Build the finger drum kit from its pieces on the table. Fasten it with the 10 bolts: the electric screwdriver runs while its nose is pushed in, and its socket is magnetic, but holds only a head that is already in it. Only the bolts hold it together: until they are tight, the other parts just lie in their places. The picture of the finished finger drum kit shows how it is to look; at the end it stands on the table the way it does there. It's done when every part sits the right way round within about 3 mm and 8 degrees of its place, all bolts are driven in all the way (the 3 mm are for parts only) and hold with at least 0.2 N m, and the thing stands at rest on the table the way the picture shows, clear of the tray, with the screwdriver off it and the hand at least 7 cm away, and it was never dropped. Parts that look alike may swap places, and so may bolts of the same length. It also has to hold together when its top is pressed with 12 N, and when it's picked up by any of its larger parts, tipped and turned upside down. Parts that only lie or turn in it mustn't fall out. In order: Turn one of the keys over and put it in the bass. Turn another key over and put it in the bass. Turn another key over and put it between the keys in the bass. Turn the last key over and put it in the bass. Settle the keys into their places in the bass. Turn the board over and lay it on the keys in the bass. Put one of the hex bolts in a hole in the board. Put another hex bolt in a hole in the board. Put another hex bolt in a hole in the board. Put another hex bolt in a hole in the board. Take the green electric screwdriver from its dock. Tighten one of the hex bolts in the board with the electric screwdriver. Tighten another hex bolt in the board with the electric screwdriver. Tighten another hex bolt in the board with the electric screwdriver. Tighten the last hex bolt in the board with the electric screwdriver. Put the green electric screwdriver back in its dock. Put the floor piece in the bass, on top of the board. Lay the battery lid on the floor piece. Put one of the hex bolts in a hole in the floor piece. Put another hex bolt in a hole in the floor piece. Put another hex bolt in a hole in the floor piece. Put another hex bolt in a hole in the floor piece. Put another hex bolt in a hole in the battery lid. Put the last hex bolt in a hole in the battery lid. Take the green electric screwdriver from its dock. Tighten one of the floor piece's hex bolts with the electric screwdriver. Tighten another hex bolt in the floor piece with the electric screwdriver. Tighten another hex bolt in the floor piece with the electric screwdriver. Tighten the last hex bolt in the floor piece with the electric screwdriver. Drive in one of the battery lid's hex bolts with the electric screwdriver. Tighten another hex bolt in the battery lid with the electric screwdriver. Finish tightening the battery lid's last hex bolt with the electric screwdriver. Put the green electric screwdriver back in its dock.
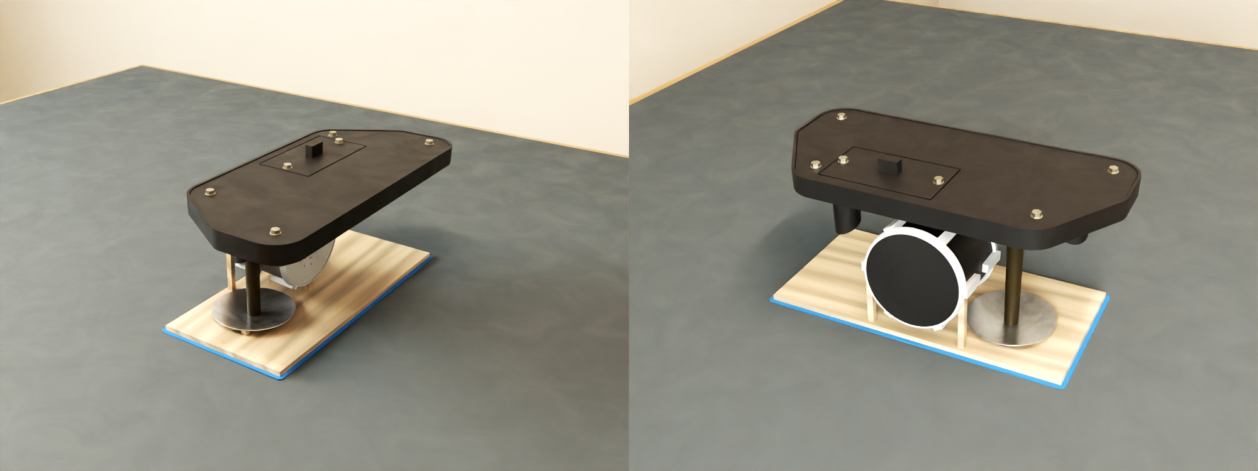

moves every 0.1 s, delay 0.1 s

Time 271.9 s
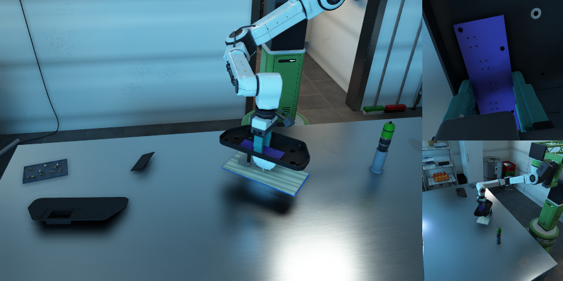C533 R545682509498600497554503584046e531620592

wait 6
R501500500500500500514
R501500500500500500507
hold
hold
R500500500
hold
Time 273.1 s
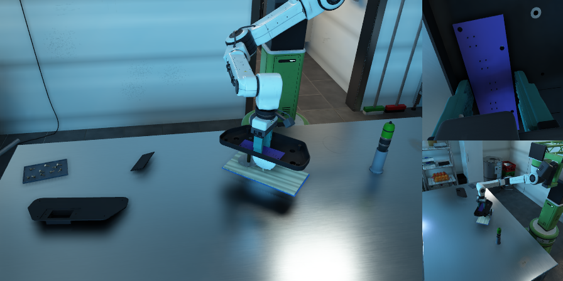C533 R546682509498600498554503584055e531620592

hold
hold
hold
hold
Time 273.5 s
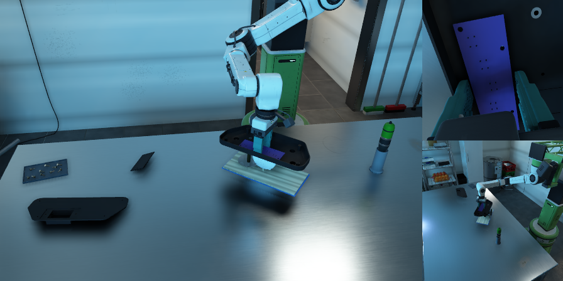C533 R546682509498600498554503584053e531620592

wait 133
R500495500
R500489501500500500503e499499501
R501482503500500499500
R501478505499499497496
R501478513498496491496
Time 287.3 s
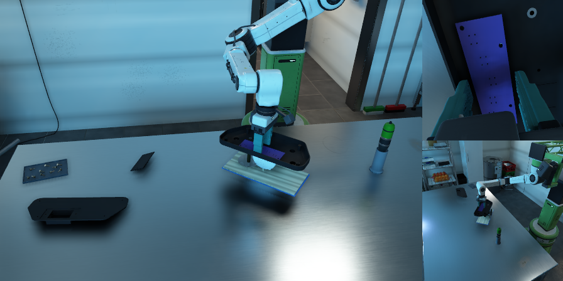C533 R546677510499600497553503584056e530618593

R502482521497493483500
R502485525496491478500
R502486526495490476500
R502488525494489475496
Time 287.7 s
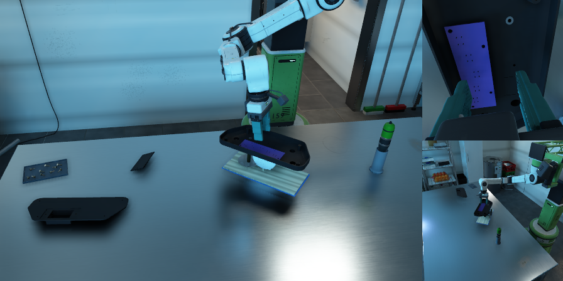C533 R547670519524597494544495590052e529622606

R502489524493490475500
R502492524492491475500
R501493525491491475500
R501495524491492477496e509514516
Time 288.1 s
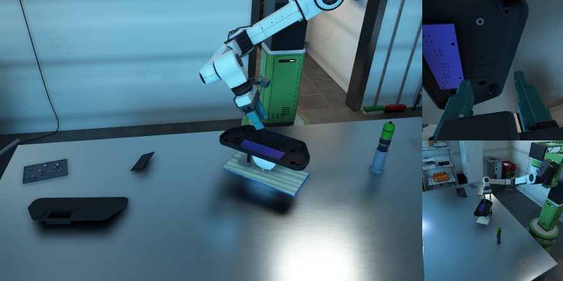C533 R547665531562578489526493596048e532629616

R501496522492493479500
R501497520493494483496e504505512
R501499518494496486500e501500513
R500500514496497491500
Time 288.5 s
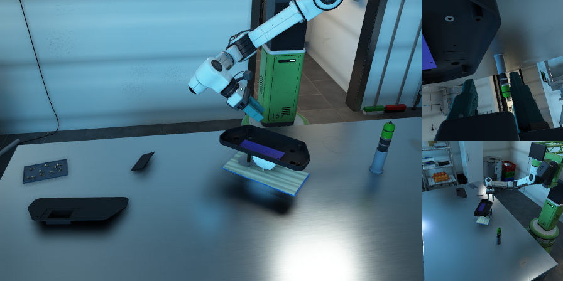C533 R548664538579560488517498599040e534632622

R500502509497498494500e500499506
hold
R500500502500500499500
hold
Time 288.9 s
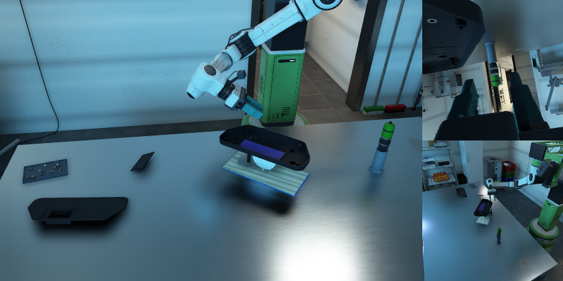C533 R548664542584553487515500599040e534632623

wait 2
R500500500
B500499500
B500496500
B500493500
B500489500
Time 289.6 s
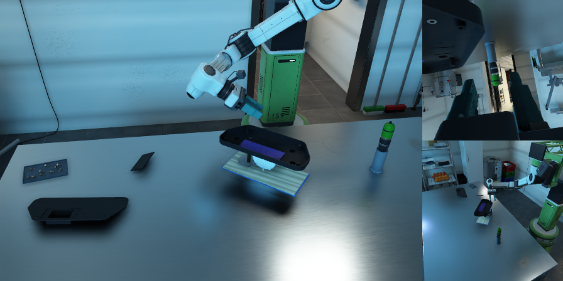C533 R547664541584553487515500599040e533632623

B500485500
B500482500
B500478500
B500474500
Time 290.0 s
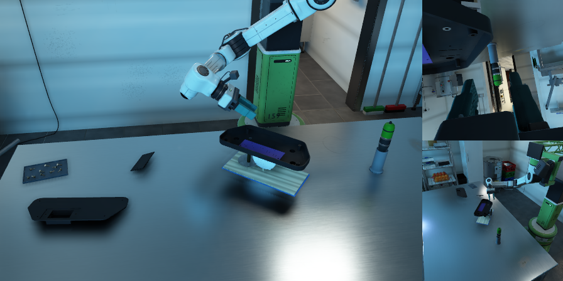C533 R538664540584553487515500599040e525632622

B500471500
B500468500
B500465500
B500461500
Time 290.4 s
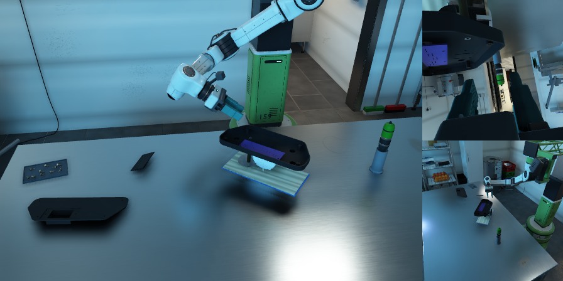C533 R524664538584553487515500599040e511632620

B500459500
B500456499
B500454499
B500452500
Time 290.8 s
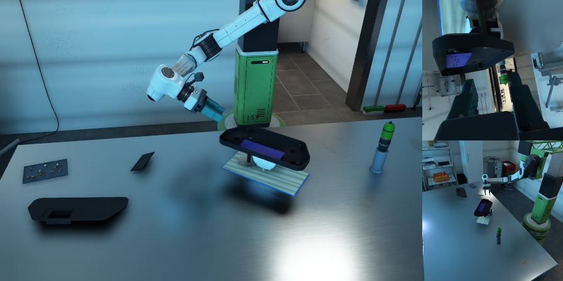C533 R508664536584553487515500599040e492632617

B500449500
B500448500
B500446500
B499445500
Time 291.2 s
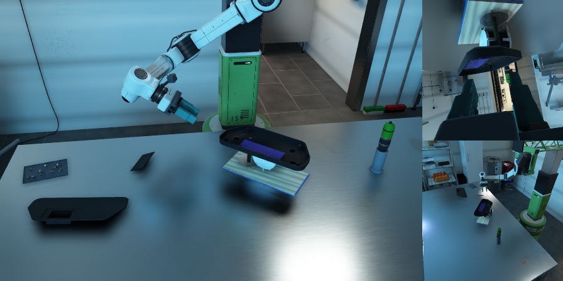C533 R483664532584553487515500599040e469632614

B499444500
B500443499
B500442499
B500441500
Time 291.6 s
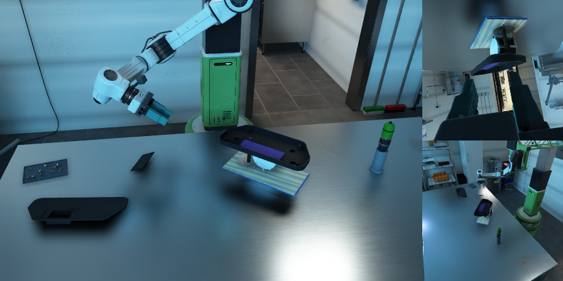C533 R460664530584553487515500599040e444632611

B500442500
B500442500
B500442500
B500443500
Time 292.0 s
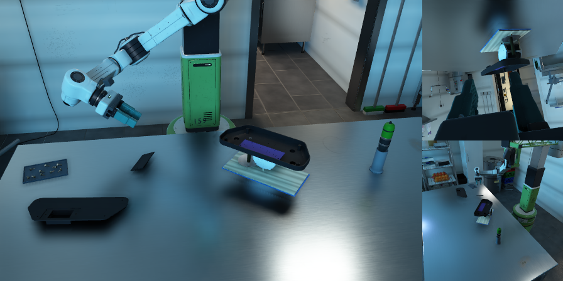C533 R435664526584553487515500599040e419632607

B500444500
B500445500
B500446499
B500447499
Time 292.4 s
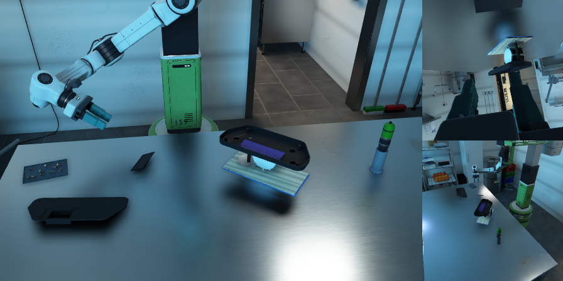C533 R410664523584553487515500599040e394632604

B500449500
B500451500
B500454500
B500456500
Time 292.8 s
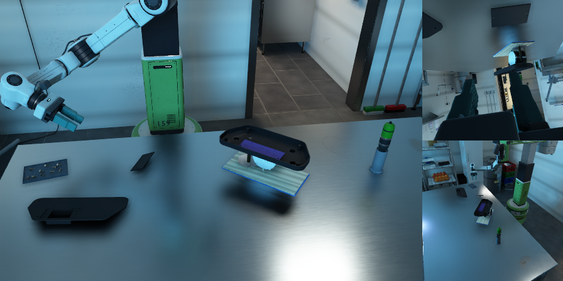C533 R388664520584553487515500599040e373632601

B500458500
B500461500
B500464500
B500468500
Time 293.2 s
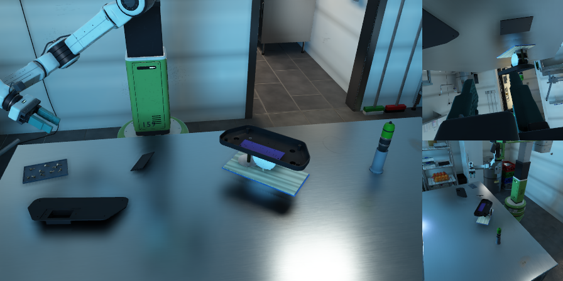C533 R371664517584553487515500599040e356632599

B500471499
B500474499
B500477500
B499481500
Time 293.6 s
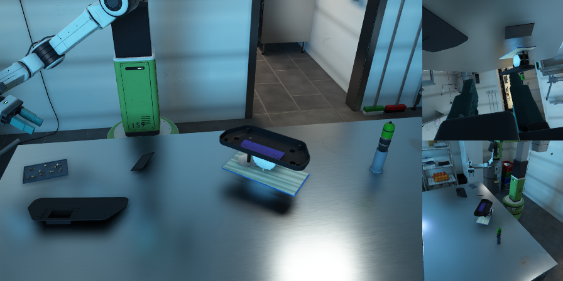C533 R358664516584553487515500599040e344632597

B499485500
B500488500
B501492500
B500496500
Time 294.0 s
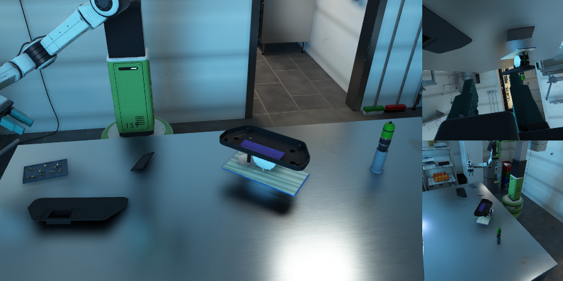C533 R352664515584553487515500599040e339632597

hold
hold
hold
hold
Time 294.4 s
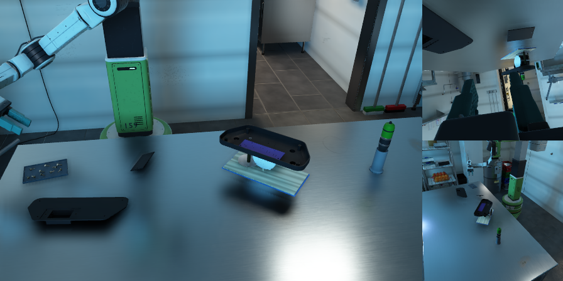C533 R351664515584553487515500599040e338632597

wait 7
R500500500
R501505500
R501512500
R502520500
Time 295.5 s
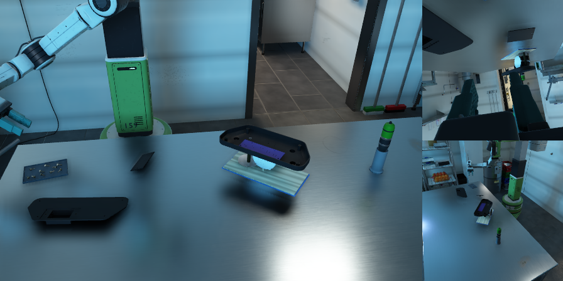C533 R351667515584553487515500599040e339633597

R502526500
R503535500
R503542500
R504545500
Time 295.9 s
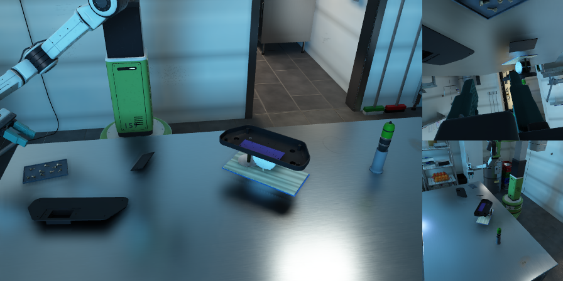C533 R353683515584553487515500599040e342637594

R504543500
R503537500
R501531501
R501523500
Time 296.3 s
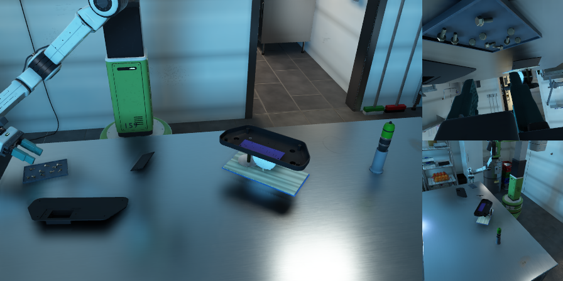C533 R354699515584553487515500599040e345641590

R500515500
R500507500
hold
hold
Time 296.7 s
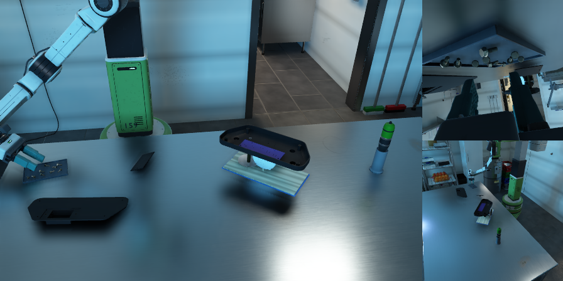C533 R354701515584553487515500599040e346642588

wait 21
R500500500500500500496
R500501500
hold
R500502500
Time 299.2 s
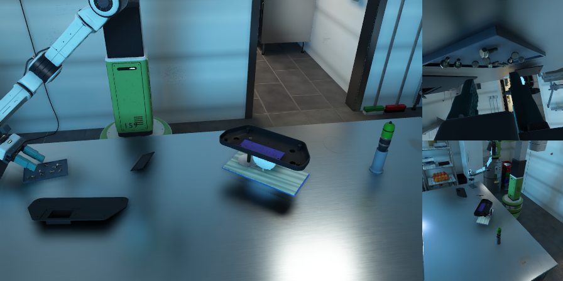C533 R354702515584553487515500599036e346642588

R500502499500500500496
R500502499
R500502499500499500496
R500502500
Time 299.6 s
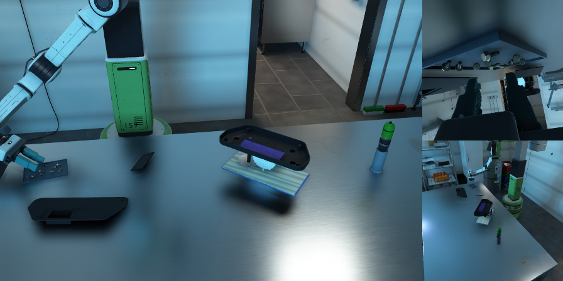C533 R354703515584553487515500599028e346642587

R500502500500500500496
R500502500
R500502499500500500496
R500502499
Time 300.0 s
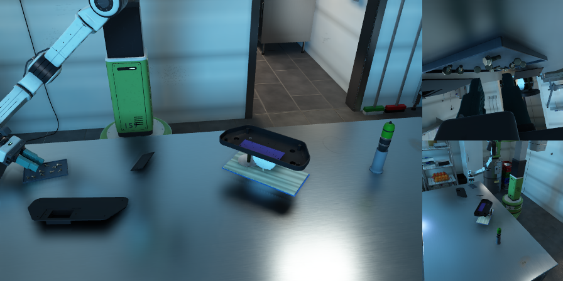C533 R354704514584553488515500599020e346642586

R500502500500500500496
R500502500
R501503500
R501505500
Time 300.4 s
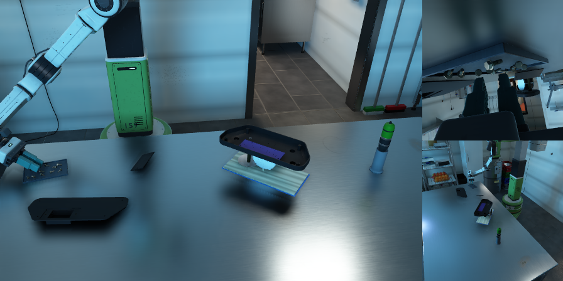C533 R354705514584553487515500599016e347642585

R500506500
R500505499
R500504499500500500503
R500503500
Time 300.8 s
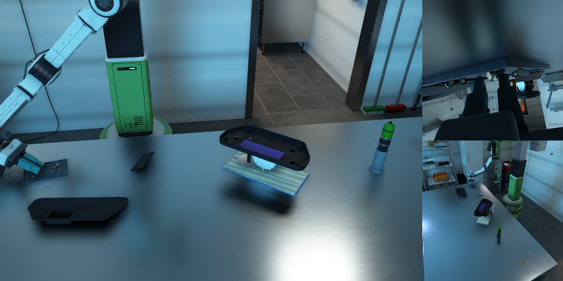C533 R354707514584553488515500599016e347642584

R499503501
hold
R500502500500500501496
hold
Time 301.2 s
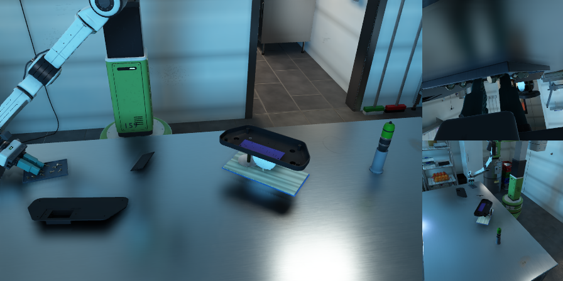C533 R354707514584552487515500599019e347642583

hold
hold
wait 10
R502502501
R502501501500500501495
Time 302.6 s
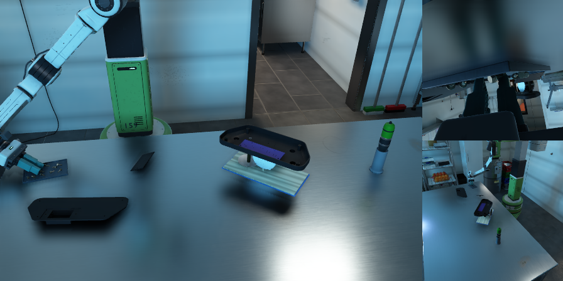C533 R354707514584553487515500599015e347642584

hold
R500501500500500500495
R500501500500500500497
R500501500500500500497
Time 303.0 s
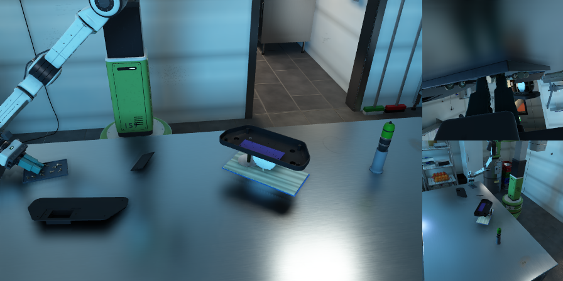C533 R354707514584552487515500599009e347642584

hold
hold
R500501500500500501497
hold
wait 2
